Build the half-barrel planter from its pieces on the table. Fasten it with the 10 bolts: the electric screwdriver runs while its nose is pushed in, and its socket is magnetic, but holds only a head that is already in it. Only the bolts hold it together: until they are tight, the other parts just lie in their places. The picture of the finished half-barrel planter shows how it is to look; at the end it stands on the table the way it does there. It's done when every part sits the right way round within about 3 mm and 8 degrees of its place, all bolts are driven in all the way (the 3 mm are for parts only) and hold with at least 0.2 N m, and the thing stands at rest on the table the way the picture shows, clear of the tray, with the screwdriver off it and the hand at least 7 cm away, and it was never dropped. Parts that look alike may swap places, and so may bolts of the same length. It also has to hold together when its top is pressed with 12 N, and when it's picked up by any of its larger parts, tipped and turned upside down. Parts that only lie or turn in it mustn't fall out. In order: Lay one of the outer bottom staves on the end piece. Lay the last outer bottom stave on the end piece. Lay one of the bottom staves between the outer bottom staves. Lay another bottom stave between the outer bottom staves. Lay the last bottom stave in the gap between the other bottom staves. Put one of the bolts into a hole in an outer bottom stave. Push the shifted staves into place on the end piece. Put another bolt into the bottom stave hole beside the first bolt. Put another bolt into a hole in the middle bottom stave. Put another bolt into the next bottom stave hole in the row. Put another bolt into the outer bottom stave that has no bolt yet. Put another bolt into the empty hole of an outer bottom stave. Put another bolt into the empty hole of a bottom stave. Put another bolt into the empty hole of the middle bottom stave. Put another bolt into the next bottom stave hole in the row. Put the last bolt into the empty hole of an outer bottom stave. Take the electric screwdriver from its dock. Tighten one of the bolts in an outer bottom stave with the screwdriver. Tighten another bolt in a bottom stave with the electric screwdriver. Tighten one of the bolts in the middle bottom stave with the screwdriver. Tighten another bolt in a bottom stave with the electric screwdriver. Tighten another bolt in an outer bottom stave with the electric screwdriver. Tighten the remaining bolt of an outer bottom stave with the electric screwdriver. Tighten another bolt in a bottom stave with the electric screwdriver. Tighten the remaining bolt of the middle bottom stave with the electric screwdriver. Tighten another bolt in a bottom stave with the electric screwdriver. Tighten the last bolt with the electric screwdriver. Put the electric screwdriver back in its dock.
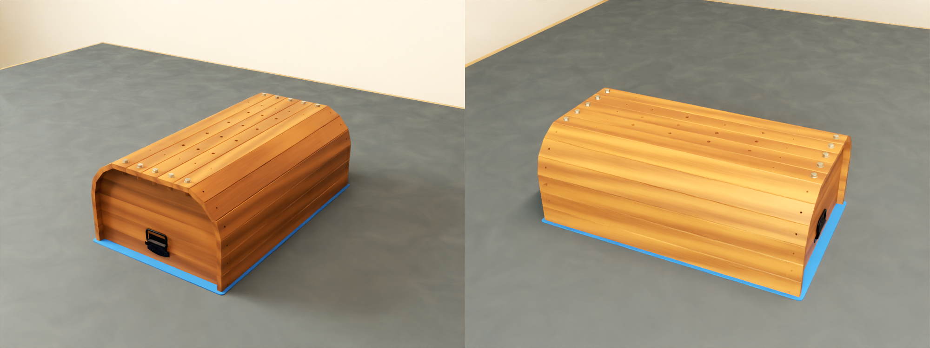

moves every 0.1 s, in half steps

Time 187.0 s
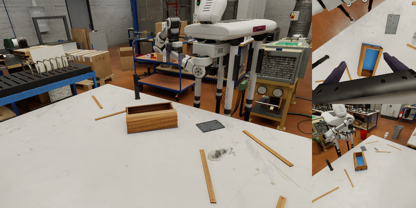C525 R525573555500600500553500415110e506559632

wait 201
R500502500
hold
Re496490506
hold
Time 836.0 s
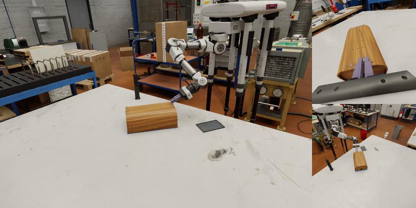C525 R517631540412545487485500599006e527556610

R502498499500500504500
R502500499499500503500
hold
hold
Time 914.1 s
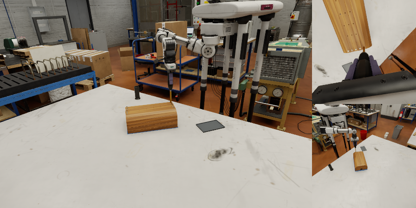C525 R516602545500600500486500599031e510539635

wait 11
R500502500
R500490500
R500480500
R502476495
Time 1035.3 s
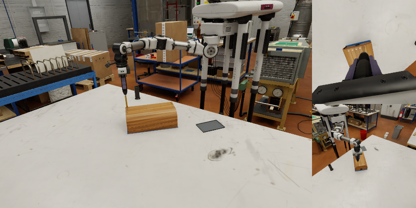C525 R445602535499600500485499599031e504548604

R500510500
hold
hold
hold
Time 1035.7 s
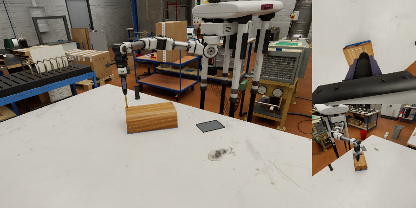C525 R445602535499600500485499599031e504548604

hold
hold
hold
hold
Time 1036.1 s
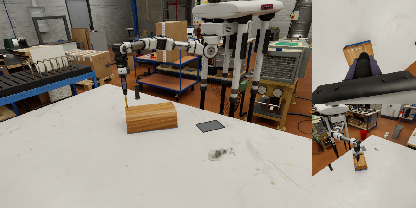C525 R445602535499600500485499599031e504548604

R500512500
R500510500
hold
hold
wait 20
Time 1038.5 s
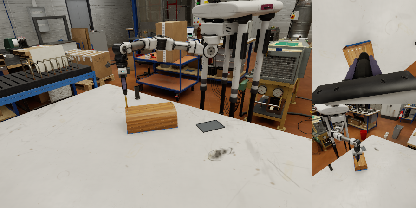C525 R445602535499600500485499599031e504548604

hold
hold
hold
hold
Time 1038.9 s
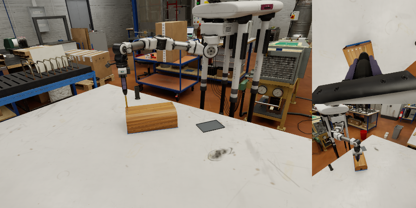C525 R445602535499600500485499599031e504548604

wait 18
R500504500
R500492500
R499480503
R500476509
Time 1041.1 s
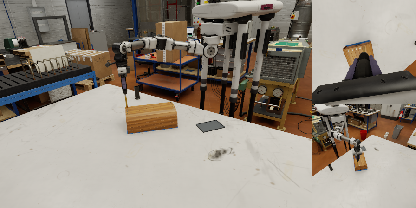C525 R445601535499600501485499599031e504548604

R501470526
R506480553
R505492580
R506496599
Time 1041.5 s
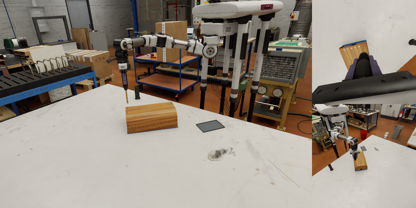C525 R446597545499600501485499599031e504545613

R507494610
R507492615
R507494615
R506496613
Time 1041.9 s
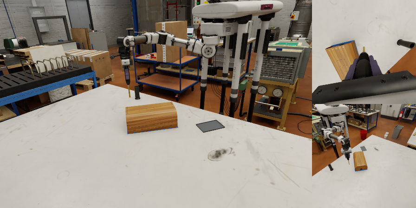C525 R447596568499600500485499599031e509543634

R508496612e533506586
R509496614
R509496614
R509494614
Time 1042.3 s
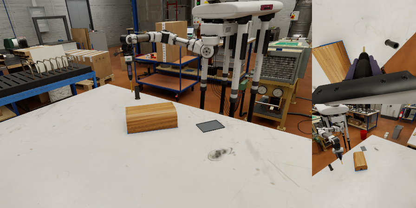C525 R449596591499600500485500599031e516544651

R509494614
R509496615
R509496614
R508496612
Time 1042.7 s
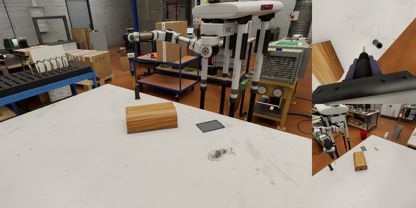C525 R450595615500600500485500599031e526544665

R508496603
R506498586
R504508563
R502530537
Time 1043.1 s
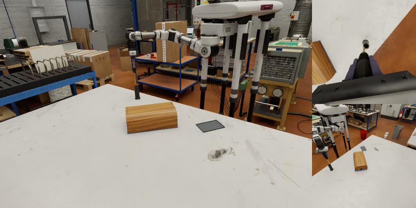C525 R452596633500600500485500599031e533545673

R502552517
R500568504
R499576503
R500578500
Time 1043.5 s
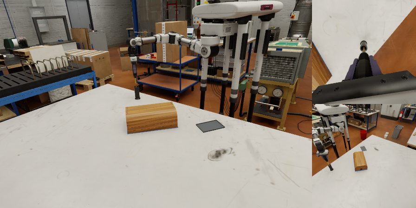C525 R452609635500600500485500599031e533551675

R503576501
R502568499
R502556499
R502538499
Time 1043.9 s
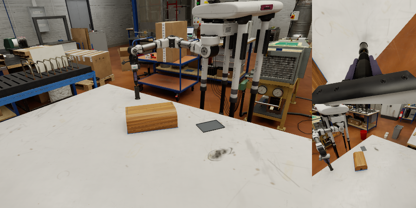C525 R452623635500600501485499599031e533558676

R500522500
R500514500
R500510500
R500506500
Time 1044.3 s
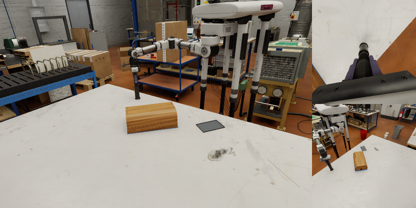C525 R452628635500600500485500599031e532560676

R500502500
R501502502
hold
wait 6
R501502502500500500521
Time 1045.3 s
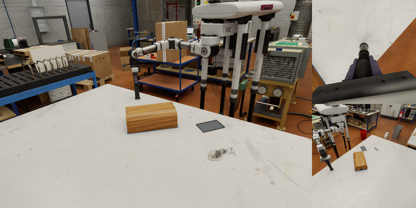C525 R452628635499600500485500599031e533560676

hold
hold
hold
hold
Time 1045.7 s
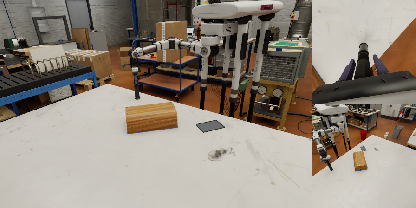C525 R452628635499600500485500599052e533560676

R499502498
R499492498
R499474498
R499448498
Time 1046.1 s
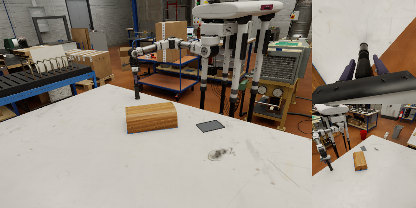C525 R452626635499600500485500599052e533559676

R500422500
R500408500
R500406500
R500418500
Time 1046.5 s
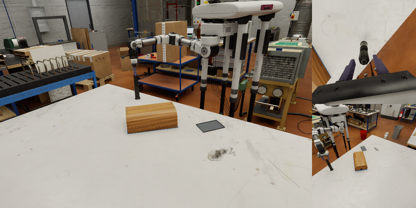C525 R452609635499600500485500599052e534551675

R500434500
R500456500
R500472500
R500486500
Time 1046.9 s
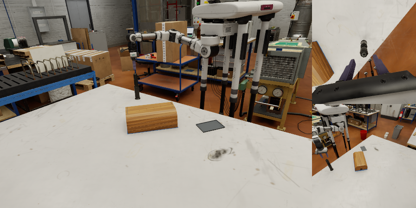C525 R452598635499600500485500599052e534546674

R500492500
R500496500
hold
hold
